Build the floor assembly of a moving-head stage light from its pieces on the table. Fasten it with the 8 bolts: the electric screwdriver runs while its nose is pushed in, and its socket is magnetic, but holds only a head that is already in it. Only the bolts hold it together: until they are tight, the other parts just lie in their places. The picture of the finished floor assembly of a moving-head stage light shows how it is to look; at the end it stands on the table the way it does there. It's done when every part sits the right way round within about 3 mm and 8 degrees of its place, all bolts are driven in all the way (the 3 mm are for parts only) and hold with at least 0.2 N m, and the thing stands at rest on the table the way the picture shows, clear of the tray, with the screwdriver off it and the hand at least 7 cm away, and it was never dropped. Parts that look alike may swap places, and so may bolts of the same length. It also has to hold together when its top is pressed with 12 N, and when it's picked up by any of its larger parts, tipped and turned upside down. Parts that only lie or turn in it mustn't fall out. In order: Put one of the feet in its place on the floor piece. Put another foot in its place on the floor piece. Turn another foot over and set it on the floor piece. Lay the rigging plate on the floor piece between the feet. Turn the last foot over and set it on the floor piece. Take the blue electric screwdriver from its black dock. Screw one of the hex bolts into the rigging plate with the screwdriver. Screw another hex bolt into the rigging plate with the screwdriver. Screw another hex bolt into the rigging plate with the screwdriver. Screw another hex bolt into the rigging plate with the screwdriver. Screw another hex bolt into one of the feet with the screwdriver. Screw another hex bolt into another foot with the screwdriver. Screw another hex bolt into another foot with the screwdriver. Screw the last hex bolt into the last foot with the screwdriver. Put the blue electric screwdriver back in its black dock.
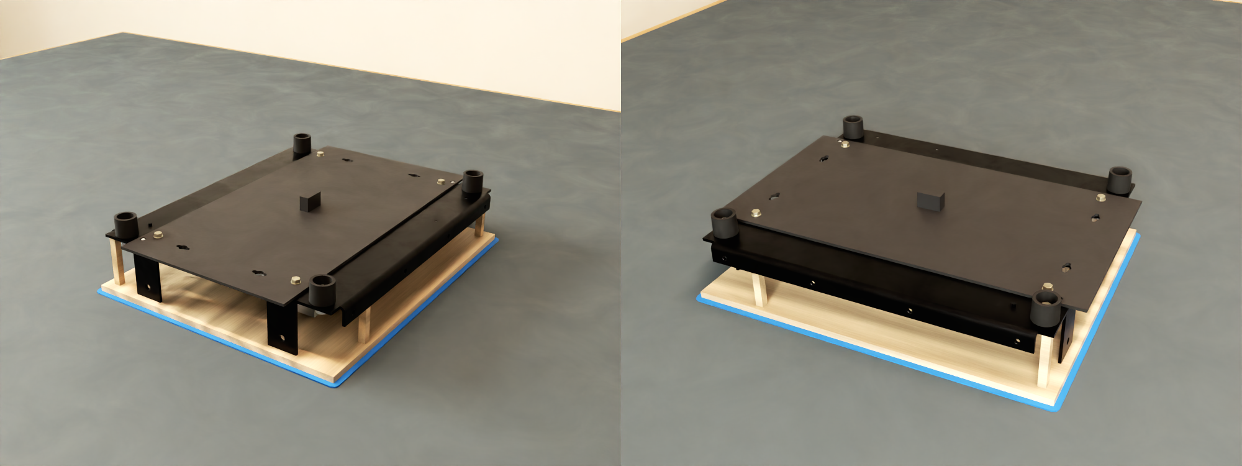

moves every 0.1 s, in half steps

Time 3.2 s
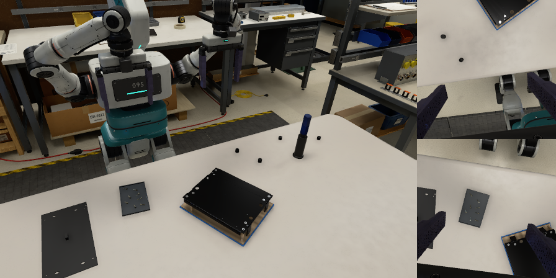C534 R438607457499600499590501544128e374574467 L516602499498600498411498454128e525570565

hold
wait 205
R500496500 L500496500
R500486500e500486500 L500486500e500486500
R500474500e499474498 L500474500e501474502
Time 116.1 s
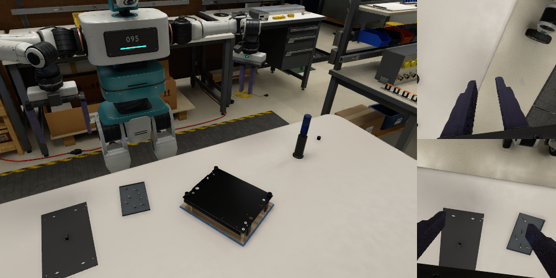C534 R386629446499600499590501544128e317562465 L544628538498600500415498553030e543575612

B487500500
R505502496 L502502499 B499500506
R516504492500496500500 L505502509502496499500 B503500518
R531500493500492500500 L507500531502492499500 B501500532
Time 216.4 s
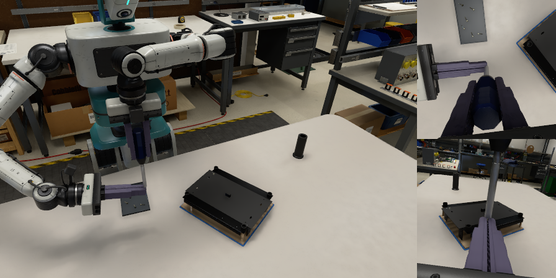C534 R456653412595515528528502404001e330617425 L455620411502600501594498535029e511556463

L498502501500580500500
L498502501500600500500
L498502501500606500500
L500502500500608500500
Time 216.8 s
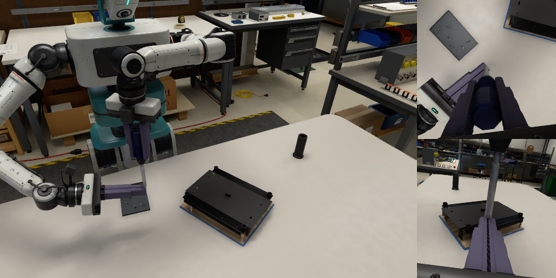C534 R456653412595515528528502404001e330617425 L455620412503600499594497467029e511558462

L500500500500608500500
L500500500500608500500
L500500500500608500500
L500500500500606500500
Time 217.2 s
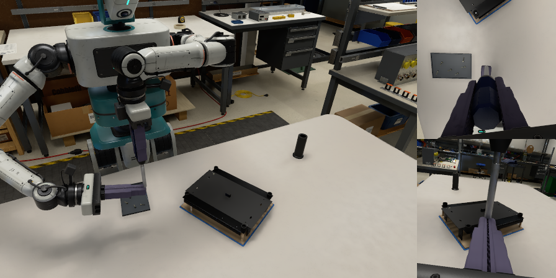C534 R456653412595515528528502404001e330617425 L456620412501600497539497408029e512561462

L500500500500586500500
L501500502500556500500
L500500500500530500500
hold
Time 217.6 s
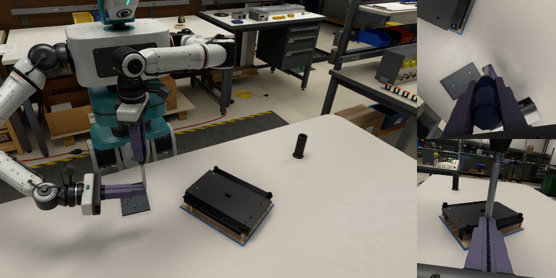C534 R456653412595515528528502404001e330617425 L457620412500600497494497400029e512562461

hold
hold
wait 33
R500500500500500500514
hold
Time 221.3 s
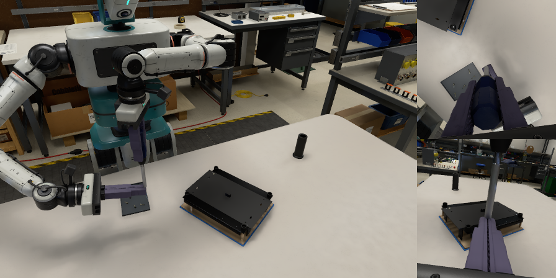C534 R456653412595515528528502404000e330617425 L457620412500600497493497400029e511562461

L500496500
hold
L500496500
R500500500 L500496500
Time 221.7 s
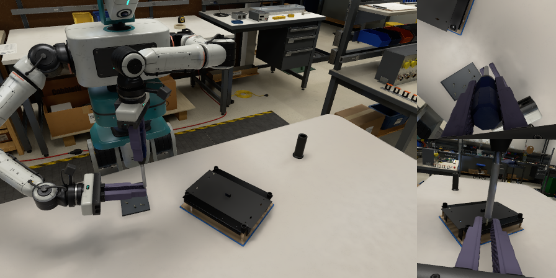C534 R456653412595515528528502404014e330617425 L457619412500600497493497400029e511562461

hold
L501496502
R498500501 L501496502
R484498497 L504484499
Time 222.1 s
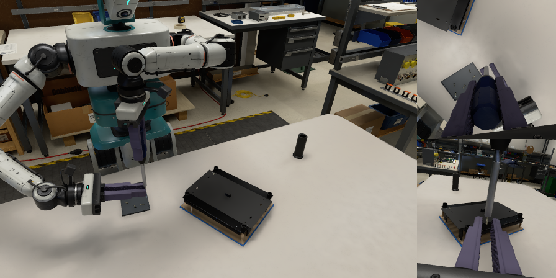C534 R456653412595515528528502404014e330617425 L457619412500600497493497400029e512562461

R468496493500500500495 L508468497
R461502499498500507500 L532480495
R466510512494500519500 L563508492
R478520523491498529500 L586524490
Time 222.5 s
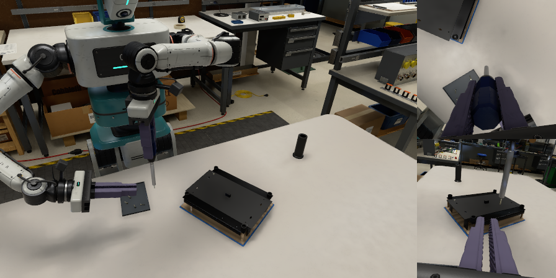C534 R448654413593525527528502404009e324612426 L467617411500600497493497400029e515561463

R486528533491498533500 L595526491
R483530534492500535500 L595526491
R475530530490500538500 L595526493
R468530524490502538500 L595528493501500497500
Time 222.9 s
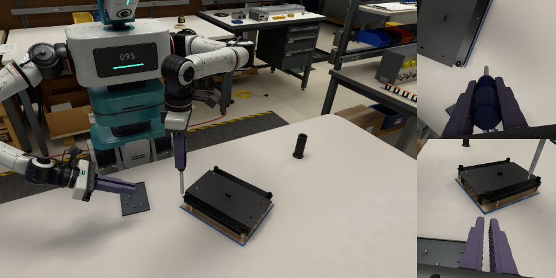C534 R444661420582551525527502404009e321601423 L488623409499600497493497400029e527566470

R465528521492504535500 L595530491
R461528523492504535500 L597526490
R457528522492506537500 L598522490
R462526518494510536500e505476490 L599522492
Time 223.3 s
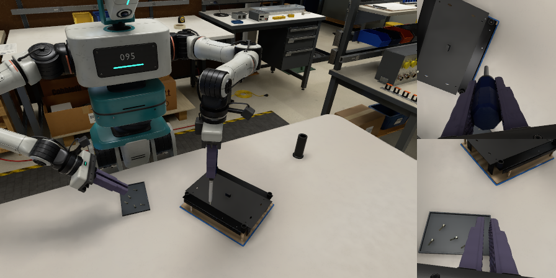C534 R435667425566573517522503403009e320592421 L510629407500600498493498400029e533569475

R468526516495514534500 L599526492
R475524513495518532500 L595530493
R479520512496520531500 L589534493
R483518512496522531500 L576534492
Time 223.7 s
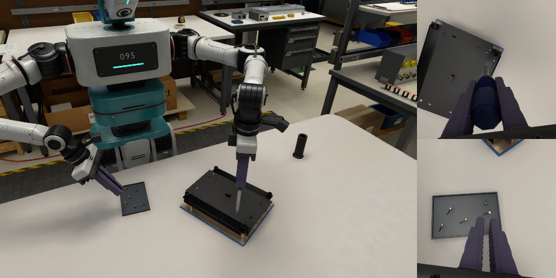C534 R430672428549587506508503400009e324592418 L530637405500600498493498400029e537573478

R490520519498522530500 L557532494
R495520527500522530500 L533528497
R500520534501522532500e583526459 L512522498
R506518540501522532500 L501514497
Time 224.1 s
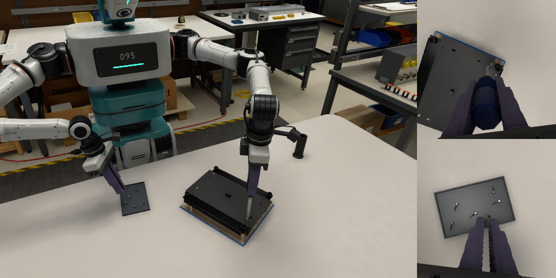C534 R429676434528596499491502400009e338597411 L536643405500600498493498400029e537576478

R511518547503522531500 L499508498
R515518554505522530500 L500504500
R519518559507522530500
R518518549504518524500
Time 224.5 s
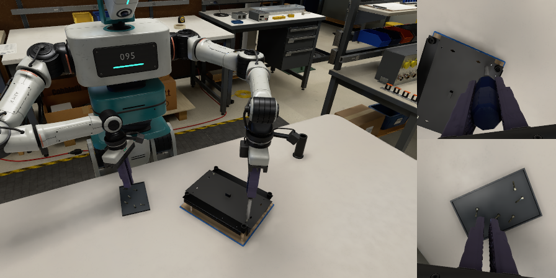C534 R433680446506600500474501403009e362605406 L536644404500600498493498400029e537577478

R511520536502514518500
R504524522502508510500
R501522508
R500516500
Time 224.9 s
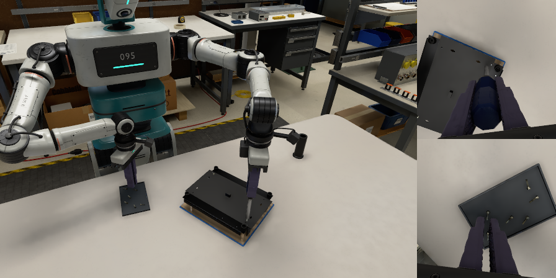C534 R434685449499600500469500405009e372610407 L536644404500600498493498400029e537577478

R500510500
hold
hold
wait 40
R498504501 L497500499
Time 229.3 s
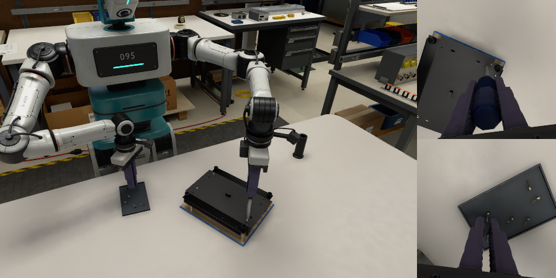C534 R434685449499600500469500405009e371611408 L536644404500600498493498400029e537577478

R497508499 L495502498
R499514498 L495504498
R499516498 L497502497
R500514500 L499502498
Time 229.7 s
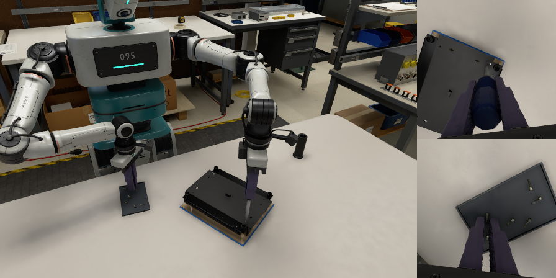C534 R434688449499600500469500405009e371612408 L535645404500600498493498400029e536577477

R501510502 L500502500
R501508502 L500502500
R500506500
R500506500e503498497 L498500501
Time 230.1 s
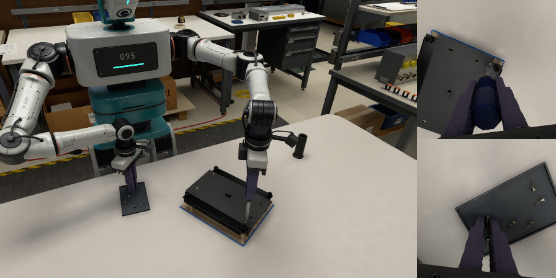C534 R434690449499600500469500405009e371613409 L535646404500600498493498400029e536578477

R500506500 L498500501
L500500500
L500502500
L500506500
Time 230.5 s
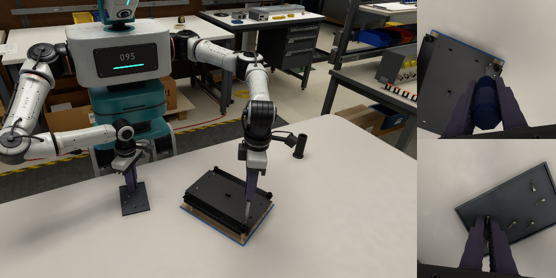C534 R434690449499600500469500405009e371612408 L535646404500600498493498400029e536578477

L500506500
L500504500
L500502500
hold
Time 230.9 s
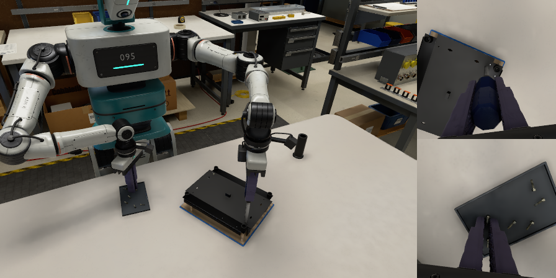C534 R434690449499600500469500405009e371612408 L535647404500600498493498400029e536579477

hold
hold
hold
hold
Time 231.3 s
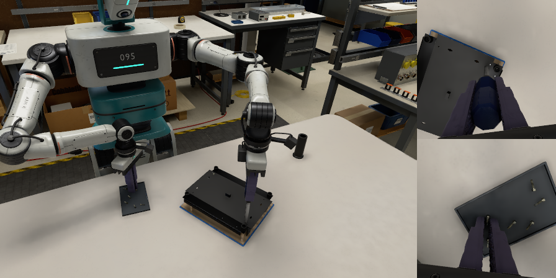C534 R434690449499600500469500405009e371612408 L535647404501600498493498400029e536579477

hold
R500504500501502502491 L500504500
L500508500
R500504500500500500500 L501512502
L499516503
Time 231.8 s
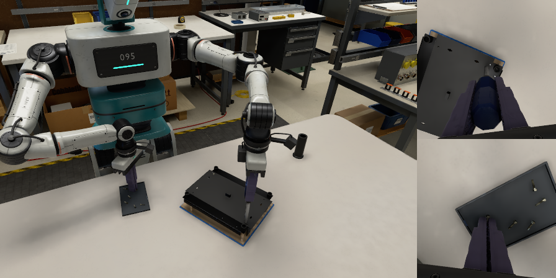C534 R434690450499600501469500405001e371612408 L535648404501600497493497400029e536579477

L499518503
hold
L501514502501500502500
hold
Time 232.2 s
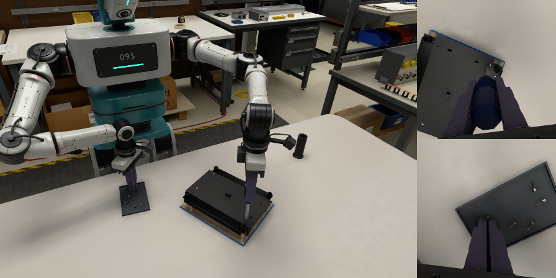C534 R434690449499600500469500405002e371612408 L535648404501600497493497400029e536579478

R499496498
R499480498
R500464494501498497500
R499462481498492490500
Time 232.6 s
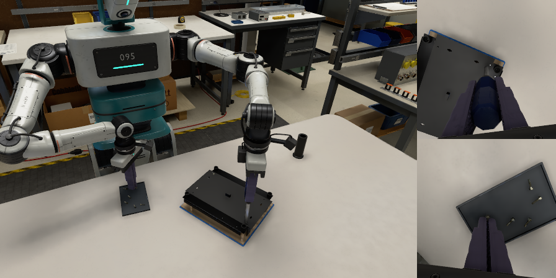C534 R434686449500600500469500405002e371610407 L535648404501600497493497400029e536579478

R498470471498486482500
R495478463497482475500
R496482459496480472500
R498482460494480472500 L499514503
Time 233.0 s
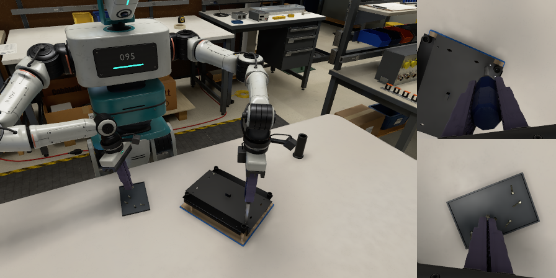C534 R433681441517598499482502402002e355604407 L535649404501600497493497400029e536579478

R501482463496478472500
R505482466498478471500
R508480469500480470500
R514480474500480470500
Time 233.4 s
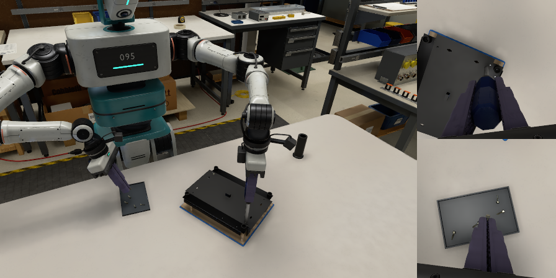C534 R433677434538592502499503400002e337598411 L535649404501600497493497400029e537579478

R519482476502478471500
R522482477504478471500e465474515
R523480477504480471500 L501514502
R526476478504482469500
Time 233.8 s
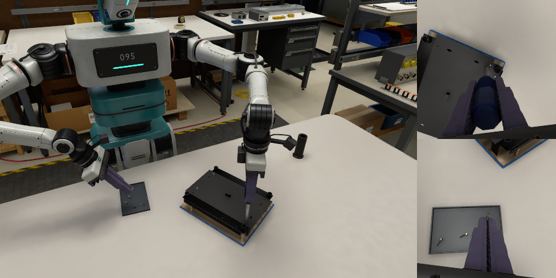C534 R438672429557582512516503401002e329593415 L535649404501600497493497400029e537579478

R530474478504484469500
R532474476505490468500 L499514503
R535472474508494465500
R537470472508494465500
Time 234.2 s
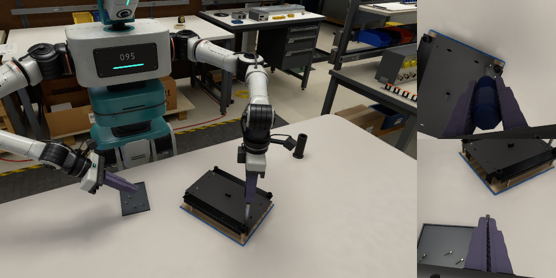C534 R445666425574564521525503403002e326594416 L535649404501600497493497400029e537580478

R534470471508496465500 L499514503
R531470474508498465500
R528470473508498463500
R526472471508498463500 L501514502
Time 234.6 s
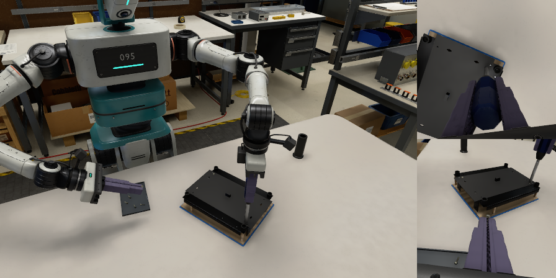C534 R451659418587541527528502404002e326605421 L535649404501600497493497400029e537580478

R522472473509500467500
R519476476509502471500
R515482482507502478500
R510488488503500486500
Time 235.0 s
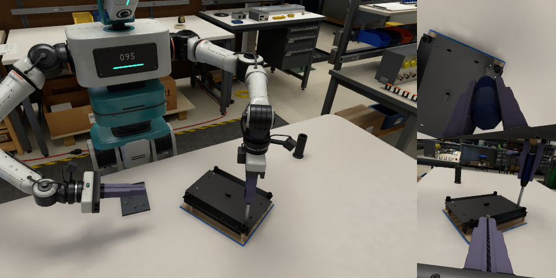C534 R455654413594519528528502404002e329615424 L535649404501600497493497400029e537580478

R506494493502500493500
R503498497501500496500 L501514502
hold
hold
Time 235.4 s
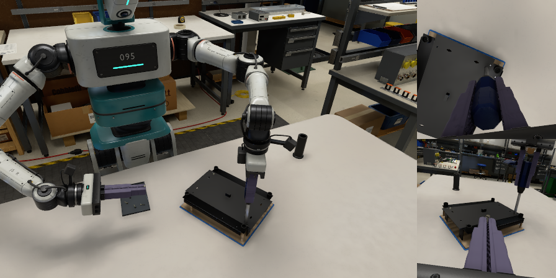C534 R456653412595515529529502404002e330617425 L535649404500600497493497400029e537580478

hold
hold
hold
L501514502
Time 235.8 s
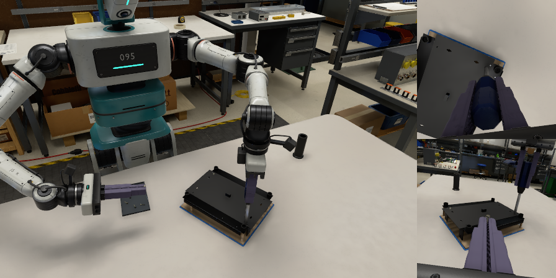C534 R456653412595515529529502404002e330617425 L535649404501600497493497400029e536580478

hold
hold
L499514503
hold
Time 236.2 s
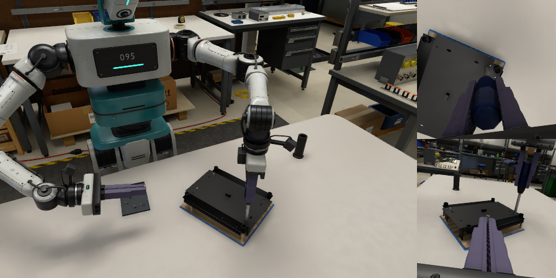C534 R456653412595515529529502404002e330617425 L535650404501600497493497400029e537580478

hold
hold
hold
hold
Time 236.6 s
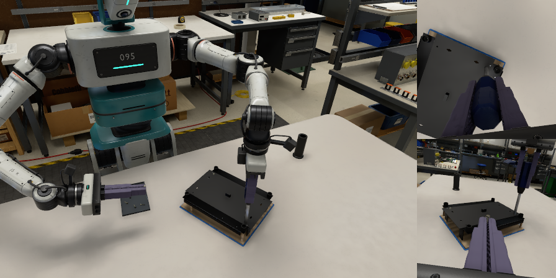C534 R456653412595515529529502404002e330617425 L535650404501600497494497400029e537580478

L501506502
L501490502
L494470502e500478500
R502500499 L480448503
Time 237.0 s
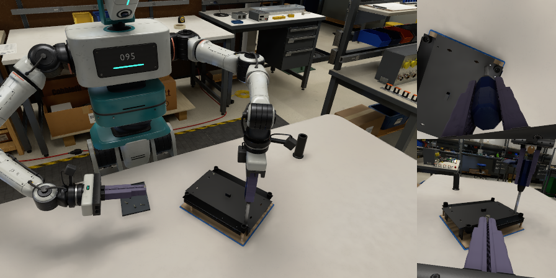C534 R456653412595515529529502404002e330617425 L535647404500600497493497400029e537578478

L462430506
L443436506
L430444506
L422450507
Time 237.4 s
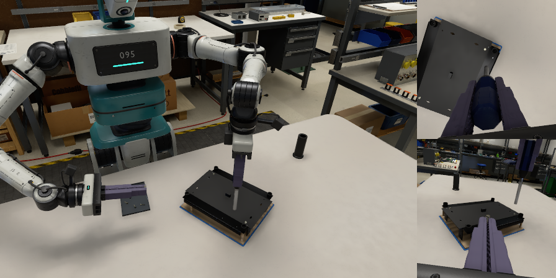C534 R456653412595515529529502404002e331616425 L523634405500600497493497400029e536571478

L417458507
L412472509
L408482510
L408484510
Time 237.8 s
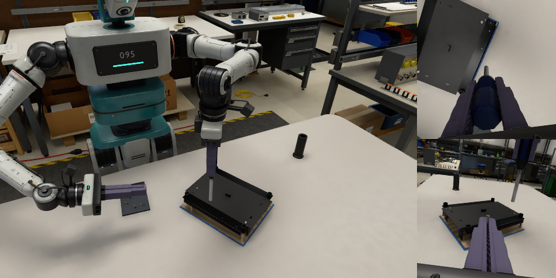C534 R456653412595515529529502404002e331616425 L504627407501600497493497400029e533568474

L408482510
L410478510e468482477
L414472508
L414468510
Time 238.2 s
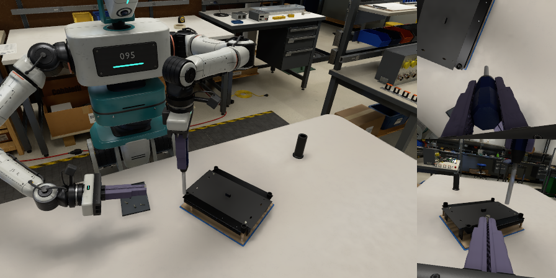C534 R456653412595515529529502404002e331617425 L484622409501600497493497400029e526565469

L414466510
L414468510
L418470509
L433474508
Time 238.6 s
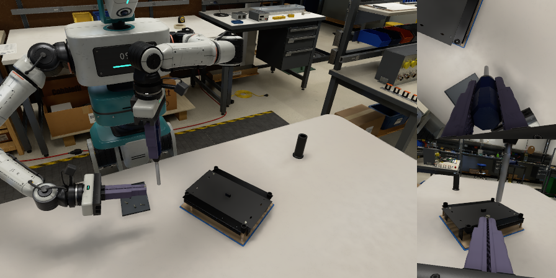C534 R456653412595515529529502404002e331617425 L466615411500600497493497400029e516560464

L453486506
L475502503
L492512501
L498512501
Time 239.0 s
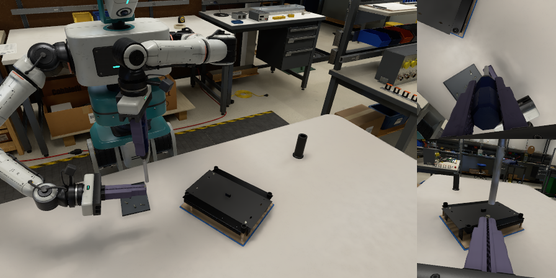C534 R456653412595515529529502404002e331617425 L459615412500600497493497400029e512560462

hold
L500502500
hold
hold
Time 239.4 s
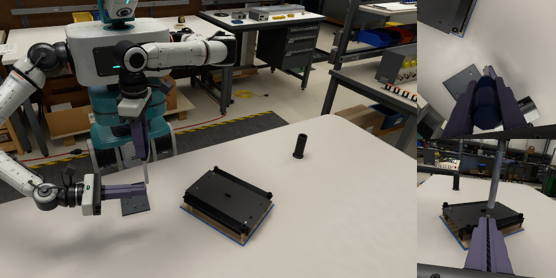C534 R456653412595515529529502404002e331617425 L459616412500600497493497400029e512560462

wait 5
L497500499
L496504499
L494506500
L492506501
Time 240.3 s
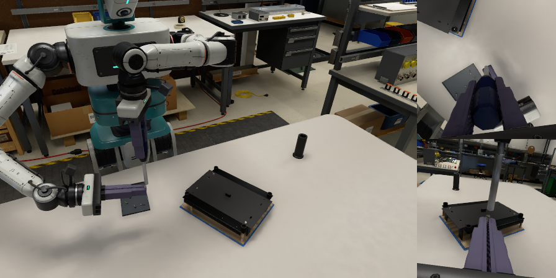C534 R456653412595515529529502404002e331617425 L458617412500600497493497400029e512561461

L492506501
L494504500
L498502501
L498502501
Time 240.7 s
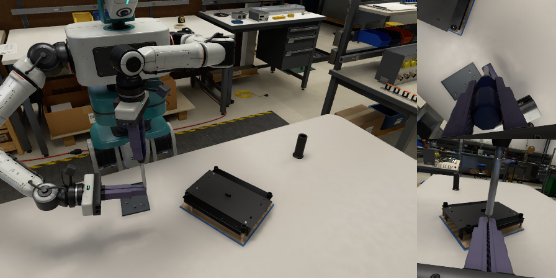C534 R456653412595515529529502404002e331617425 L457618412500600497493497400029e511562461

L500504500
L500504500
L500504500500494500500
L501506502500478500500
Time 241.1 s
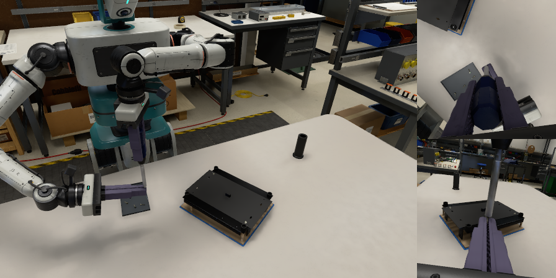C534 R456653412595516529529502404002e331617425 L457619412500600497495497400029e511562461

L501506502500454500500
R500494500 L503504501500422500500
L502502499500400500500
L502504499499392498500
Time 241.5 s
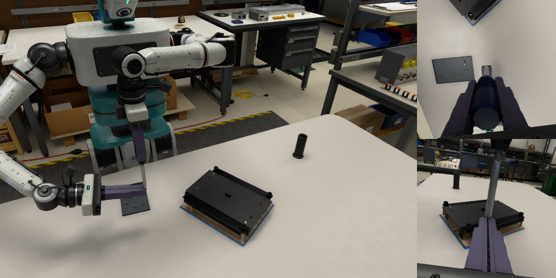C534 R456654412594516529529502404001e331617425 L456620412501600498547497412029e512561461

L502504499499392498500e498484505
L502502499500392500500
L502502499500392500500
L503502501499392498500
